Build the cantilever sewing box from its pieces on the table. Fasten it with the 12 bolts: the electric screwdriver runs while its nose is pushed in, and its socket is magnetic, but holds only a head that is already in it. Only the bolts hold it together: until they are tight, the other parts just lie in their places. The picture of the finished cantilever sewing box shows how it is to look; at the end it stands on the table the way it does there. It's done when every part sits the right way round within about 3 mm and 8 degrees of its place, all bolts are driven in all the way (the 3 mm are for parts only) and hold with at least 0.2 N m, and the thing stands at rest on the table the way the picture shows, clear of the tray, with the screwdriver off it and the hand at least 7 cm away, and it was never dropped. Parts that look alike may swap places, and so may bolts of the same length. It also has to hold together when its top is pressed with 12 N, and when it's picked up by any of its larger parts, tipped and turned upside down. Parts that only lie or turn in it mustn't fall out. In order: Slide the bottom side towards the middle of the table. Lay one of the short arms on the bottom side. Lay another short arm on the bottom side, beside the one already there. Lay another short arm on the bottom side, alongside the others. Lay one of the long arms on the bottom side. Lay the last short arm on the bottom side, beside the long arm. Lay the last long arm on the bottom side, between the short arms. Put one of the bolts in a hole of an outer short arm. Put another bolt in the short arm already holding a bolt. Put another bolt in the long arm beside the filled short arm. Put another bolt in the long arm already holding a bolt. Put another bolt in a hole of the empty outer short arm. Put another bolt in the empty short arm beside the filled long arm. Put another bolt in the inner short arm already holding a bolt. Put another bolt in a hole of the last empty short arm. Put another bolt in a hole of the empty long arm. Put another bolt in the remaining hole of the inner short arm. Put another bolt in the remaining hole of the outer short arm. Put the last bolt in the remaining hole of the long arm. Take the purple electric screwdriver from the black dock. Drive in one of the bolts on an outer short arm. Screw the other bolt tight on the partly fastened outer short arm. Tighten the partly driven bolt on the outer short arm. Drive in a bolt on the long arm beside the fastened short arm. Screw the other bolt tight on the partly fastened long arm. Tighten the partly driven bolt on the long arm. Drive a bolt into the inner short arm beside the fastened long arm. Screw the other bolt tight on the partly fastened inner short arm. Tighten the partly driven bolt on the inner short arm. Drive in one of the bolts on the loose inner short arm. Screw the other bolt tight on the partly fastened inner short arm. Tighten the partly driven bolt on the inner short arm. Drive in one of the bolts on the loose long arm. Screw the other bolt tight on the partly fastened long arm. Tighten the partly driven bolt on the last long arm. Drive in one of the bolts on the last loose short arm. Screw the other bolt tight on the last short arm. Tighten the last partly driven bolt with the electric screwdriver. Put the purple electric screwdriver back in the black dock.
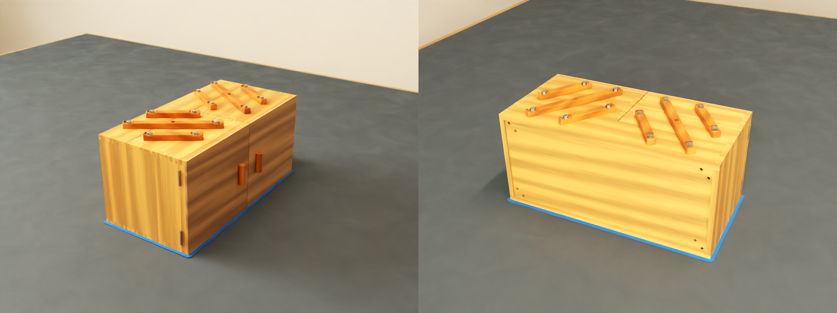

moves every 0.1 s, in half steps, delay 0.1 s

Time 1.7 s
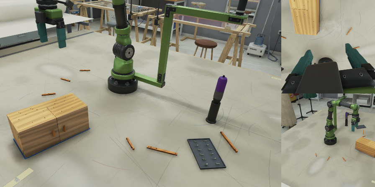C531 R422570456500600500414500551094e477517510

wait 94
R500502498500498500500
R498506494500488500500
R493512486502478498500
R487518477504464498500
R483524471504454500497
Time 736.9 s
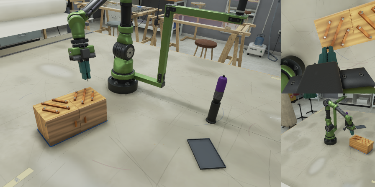C531 R451605455517596477421500439006e487516521

R494510502
hold
hold
hold
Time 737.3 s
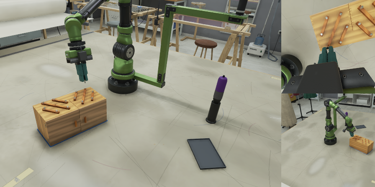C531 R449608455517596478421500438006e485516519

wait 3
R500502500
R498506500
R496510500
R498510502
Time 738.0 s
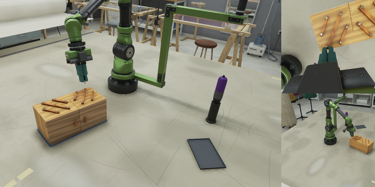C531 R449608455517596478422500438006e485516519

R500510502
R500512500
R500512500
R500512502
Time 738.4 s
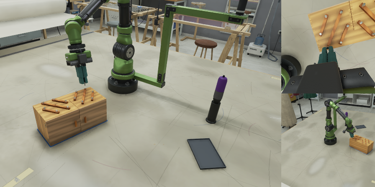C531 R449611456517596478421500438006e484516518

R500512502
R498510500
R498510500
R498508500
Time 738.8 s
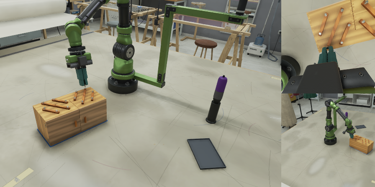C531 R448613456517596478421500438006e483516517

R498506500
R500504500
R502504500
R502504500
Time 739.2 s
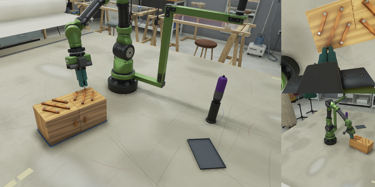C531 R448614456517596478421500438006e482516516

R500504500
hold
R500502500
R500502500
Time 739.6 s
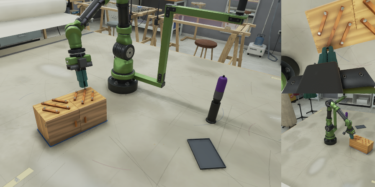C531 R448615456517596478421500438006e482516515

R500504500
hold
R502502502
R502502500
